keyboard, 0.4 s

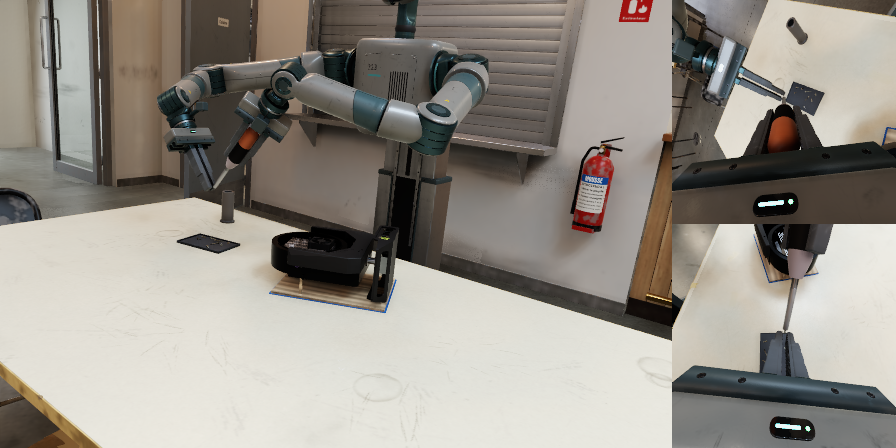R -318 303 1436, 48 79 -37, -60 -1 -80, 7. L -237 208 1373, -51 76 40, 85 51 12, 35. Base. Camera 475, 2 26 97, 100 -8 0

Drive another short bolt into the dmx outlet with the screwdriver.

R> r2 w1 L> x10
